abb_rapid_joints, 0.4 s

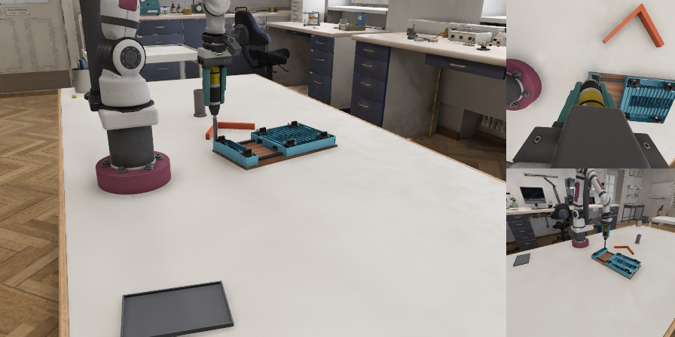R joints -20 5 135 -2 45 -102, 238 113 908, -2 11 -99, 98 22 0, 33. Camera -106 -1009 1186, 35 86 -38, 93 -38 0
MoveAbsJ [-19.8,5.2,135.3,-2.3,45.2,-102.3], vmax, fine, tool0;
g_MoveTo 33.4;

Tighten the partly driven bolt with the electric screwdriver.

MoveAbsJ [-19.9,5.8,135.6,-1.8,44.1,-102.2], vmax, fine, tool0;
g_MoveTo 0.8;
